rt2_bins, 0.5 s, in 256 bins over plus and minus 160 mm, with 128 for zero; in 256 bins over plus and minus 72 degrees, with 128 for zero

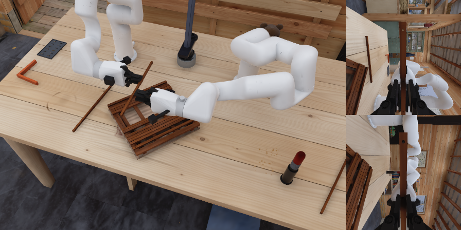R 409 -92 228, 0 100 -1, 0 1 100, 11. L 489 -34 228, -1 -100 0, 0 0 100, 20. Camera 1209 348 1122, -59 -21 -78, -32 95 -1

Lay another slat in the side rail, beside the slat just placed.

0 128 128 128 128 128 128 255 128 121 127 128 128 128 196
